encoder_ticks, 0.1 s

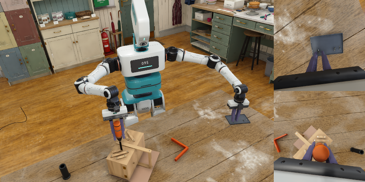R joints 91 43 -76 78 -102 92 -143, 608 -290 1022, 27 -1 -96, -6 -100 -1, 37. L joints 67 65 -81 61 -93 75 165, 477 552 793, 0 0 -100, 19 98 0, 17. Torso joints 365. Base. Camera 1455 -338 1854, -82 16 -55, 25 97 -8
3082,2537,1181,2936,891,3094,419,37,2807,2782,1128,2740,994,2899,3923,17,365,0,0,2048

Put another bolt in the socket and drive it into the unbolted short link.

3076,2536,1179,2934,890,3089,418,0,2807,2780,1128,2738,994,2900,3923,17,364,0,0,2048
